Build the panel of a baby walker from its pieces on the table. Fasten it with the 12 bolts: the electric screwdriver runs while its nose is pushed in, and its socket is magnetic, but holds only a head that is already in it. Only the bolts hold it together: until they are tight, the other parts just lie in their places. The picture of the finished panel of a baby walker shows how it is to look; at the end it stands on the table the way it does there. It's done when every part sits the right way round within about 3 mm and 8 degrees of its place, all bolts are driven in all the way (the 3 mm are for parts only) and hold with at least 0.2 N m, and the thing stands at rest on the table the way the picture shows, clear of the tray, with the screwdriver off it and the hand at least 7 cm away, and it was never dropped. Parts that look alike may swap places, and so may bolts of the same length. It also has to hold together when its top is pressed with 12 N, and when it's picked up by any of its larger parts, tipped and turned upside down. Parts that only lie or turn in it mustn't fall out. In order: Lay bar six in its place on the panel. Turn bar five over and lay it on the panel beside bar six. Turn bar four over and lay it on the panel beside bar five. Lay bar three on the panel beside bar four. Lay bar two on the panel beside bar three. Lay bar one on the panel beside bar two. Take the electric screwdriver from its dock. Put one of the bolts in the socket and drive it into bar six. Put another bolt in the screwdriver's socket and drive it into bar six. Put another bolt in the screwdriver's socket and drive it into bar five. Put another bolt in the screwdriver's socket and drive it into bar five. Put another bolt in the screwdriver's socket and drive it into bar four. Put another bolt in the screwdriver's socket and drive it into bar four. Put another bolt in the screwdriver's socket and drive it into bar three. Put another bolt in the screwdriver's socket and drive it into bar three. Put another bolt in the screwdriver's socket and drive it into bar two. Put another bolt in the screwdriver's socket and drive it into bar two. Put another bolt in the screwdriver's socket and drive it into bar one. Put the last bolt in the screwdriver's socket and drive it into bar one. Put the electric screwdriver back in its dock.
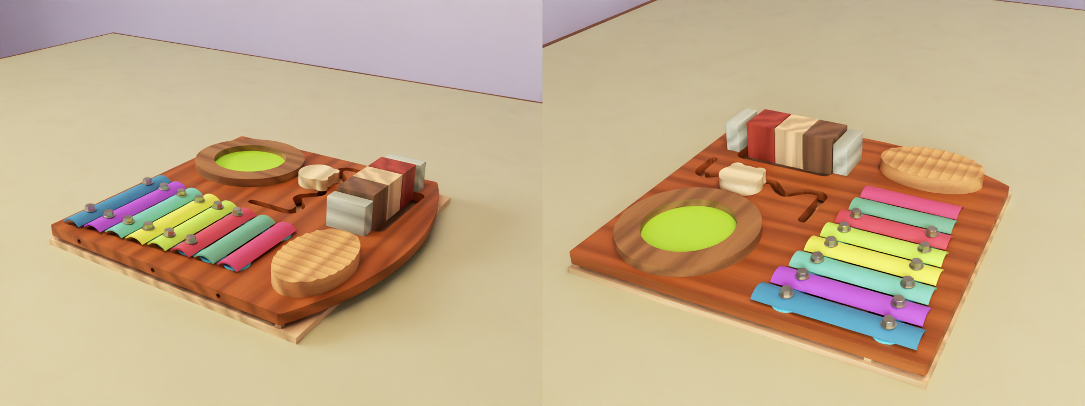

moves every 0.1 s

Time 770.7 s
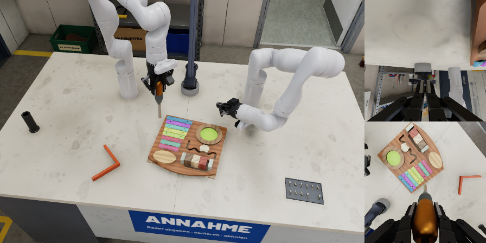C548 R480697470498600500420499441034e421601518 L547753504444542572422502437004e615644446

R551498519499497499500
R550498520499497499500
R550498522500497499500
R549498523
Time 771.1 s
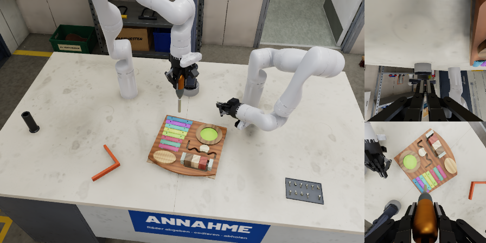C548 R501696479499600500422499437034e430603510 L547753504444542571422502437004e615643446

R548498525500498499500
R546499528499497499500e529509486
R546499529499497499500
R546498530500497499500
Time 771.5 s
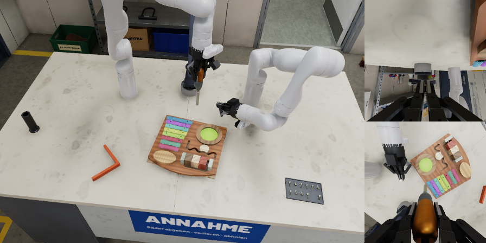C548 R521696491499600499424499435034e443607504 L547753504444542571422502437004e615643446

R545498531500497499500
R544499532500497499500
R540502532500497499500
R535507529 L500500501
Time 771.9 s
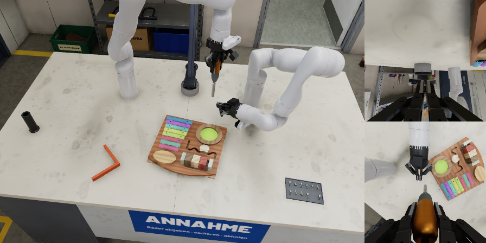C548 R537696503500600499427499432034e459612503 L547753504444542571422502437004e615643446

R525512521500499499500
R512514510500499499500
R502511501
hold
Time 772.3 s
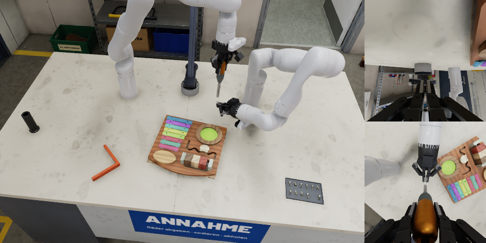C548 R543702509501600499428500431034e465614504 L547753504444542571422502437004e615643446

hold
R500498500
hold
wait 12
R500503499
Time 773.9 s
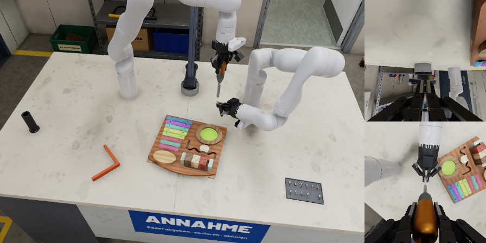C548 R543702509501600499428500431034e465614503 L547753504444542571422502437004e615643446

R501508498
R501512498
R502512498
R501509499
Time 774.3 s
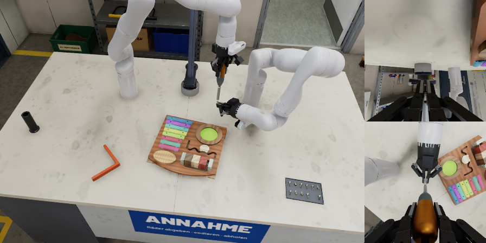C548 R544706508500600499428500431034e466615502 L547753504444542571422502437004e615643446

R500506499
R500503500
R500502500
R500503500
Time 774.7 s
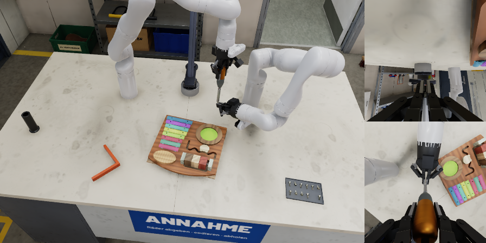C548 R544709508501600499428500431034e466615502 L547753504444542571422502437004e615643446

R500503500
R500504500
R500505500e502503495
R500506500
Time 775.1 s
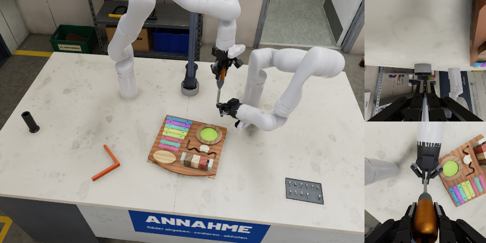C548 R544709508501600499428500431034e467616501 L547753504444542571422502437004e615644446

R500506500
hold
hold
hold
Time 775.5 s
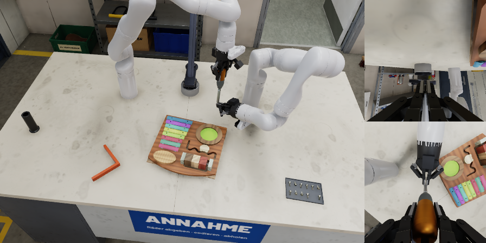C548 R544711508501600500428500431034e467616501 L547753504444542571422502437004e615643446

hold
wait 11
R499501500 L500499500501500500514
R499500500
hold
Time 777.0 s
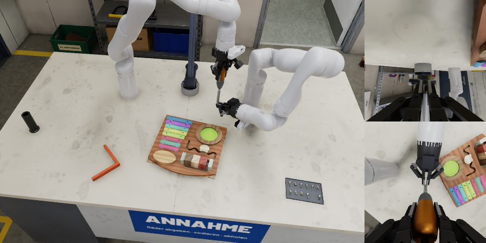C548 R544711508501600499428500431034e467616501 L547753504444541572422503438018e615644446

hold
hold
R500494499 L503499495
R498489498 L507496491499500500489
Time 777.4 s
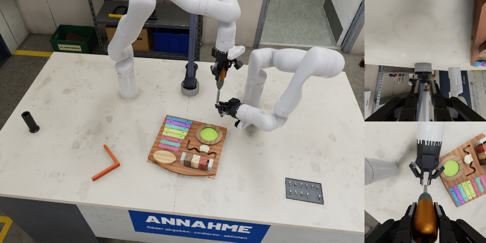C548 R544710508500600499428500431034e467616501 L547753504444541572422503438020e615643446

R489490489 L514494483498501500500
R479496479 L521492476496502500500
R470501470 L527496469492504498500
R467502468 L530501465488507496500
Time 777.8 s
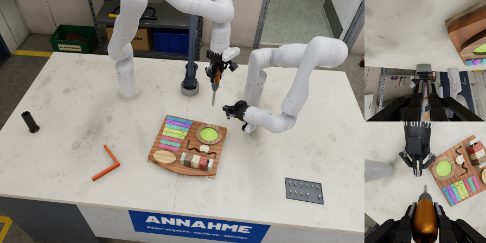C548 R536708500501600499428500431034e459613500 L556750494446547570420499440008e616636452

R465503467 L532504463486509496500
R465503466 L534504463485509496500
R464504467e472497494 L534504463484509496500
R464504467 L534504462484509495500
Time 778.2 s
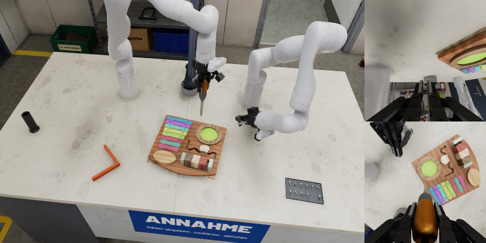C548 R521710486501600499428500431034e446611498 L570751479458564564413492451008e615627460

R465504467 L534504462484509495500
R466503466 L534504462484509495500
R466503466 L533505462484509496500
R466503467 L533505462484509496500
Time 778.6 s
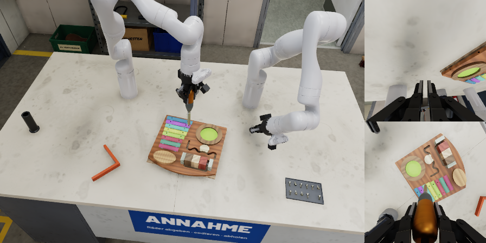C548 R507712471501600499428500431034e435610496 L584752463470580552407488464008e614622465

R471509472 L534504462484509495500
R477517479e487505489 L534503462484508495500
R487520489500500501500 L533504462484508495500
R495515496 L533504462484509495500
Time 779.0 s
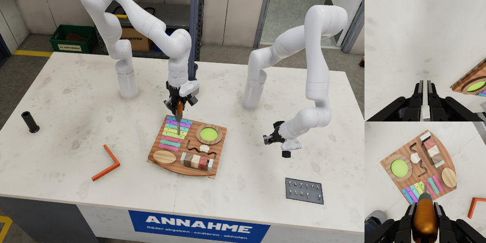C548 R497718462500600500428500431034e430612492 L599754447481592535403488479008e615620470

R501507500 L533503462484509496500e509496510
R500503500 L534503461483508496500
L533503462483508495500
L532503463484509495500
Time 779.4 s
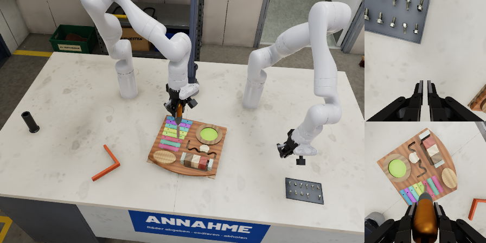C548 R497721462500600499428499431034e430612492 L611755433489598517401490492008e619618473

L534503463484509495500
L534503462484508496500
L531503463485507496500
L527503467486507496500
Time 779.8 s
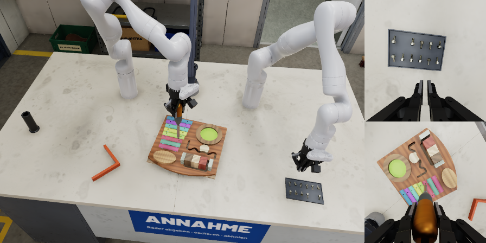C548 R497721462500600499428500431034e430612492 L627756415497600493400497507008e625619474

L519502476489506497500
L513501485493503498500
L506501493496501499500
hold
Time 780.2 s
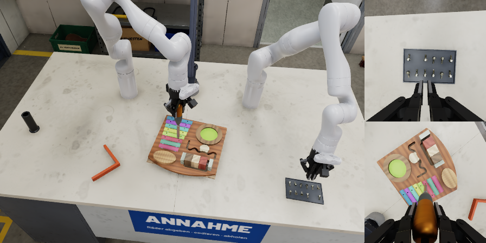C548 R497721462500600499428500431034e430612492 L633756408500598482401502513008e628620475

hold
hold
hold
hold
hold
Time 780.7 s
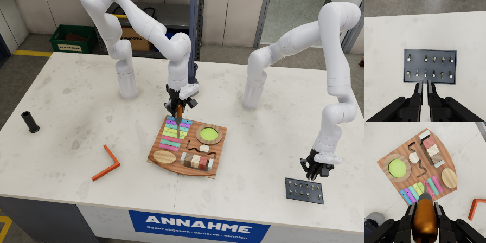C548 R497721462500600499428500431034e430612492 L633756408500598482401502513008e628620475

hold
hold
hold
hold
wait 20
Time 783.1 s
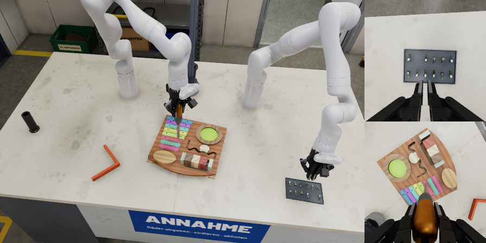C548 R497721462500600499428500431034e430612492 L633756408500598482401502513008e628620475

hold
hold
hold
hold
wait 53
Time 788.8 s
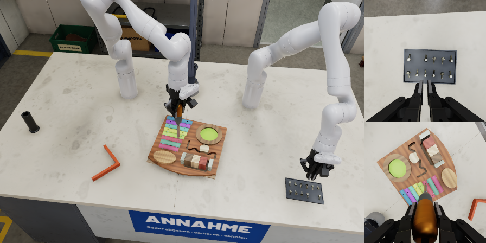C548 R497721462500600499428500431034e430612492 L633756408500598482401502513008e628620475

hold
hold
hold
hold
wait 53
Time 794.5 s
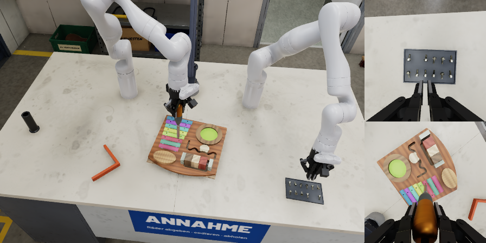C548 R497721462500600499428500431034e430612492 L633756408500598482401502513008e628620475

hold
hold
hold
hold
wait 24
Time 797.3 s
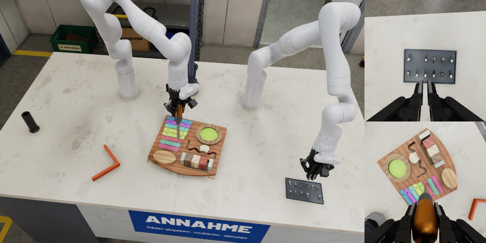C548 R497721462500600499428500431034e430612492 L633756408500598482401502513008e628620475

hold
hold
hold
hold
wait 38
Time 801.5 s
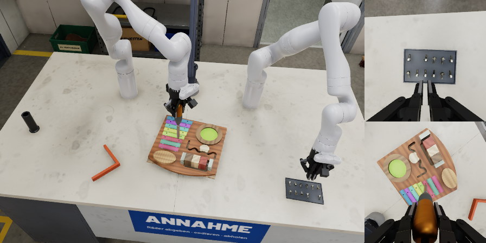C548 R497721462500600499428500431034e430612492 L633756408500598482401502513008e628620475

hold
hold
R501500499 L500503497
R502503498 L499507494
R502504498 L498513491
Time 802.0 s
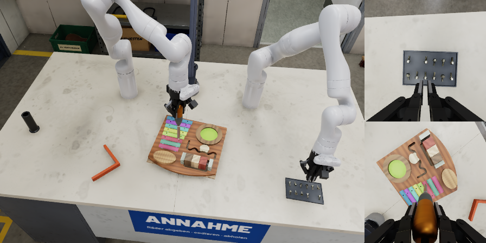C548 R497722461500600499428500431034e431613491 L633758406500598482401502513008e628621474

R501503499 L497516488
R501501500 L498517488
R500502500 L499516491
R500501500 L500513495
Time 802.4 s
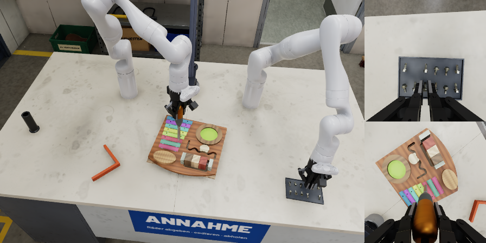C548 R497723461500600499428499431034e431613490 L632765402500598482401502513008e629626467

R500501501 L500509498
R501501501 L500506500
R501502501 L500505500500500500492
R501504500 L500504500
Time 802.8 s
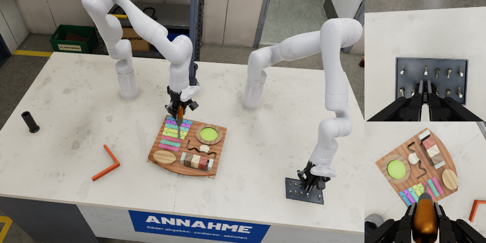C548 R498723461500600499428499431034e432613490 L632768402500598482401502513004e630628465

R500506500
R500506500 L500498501
R500506500 L500492501
L500482500
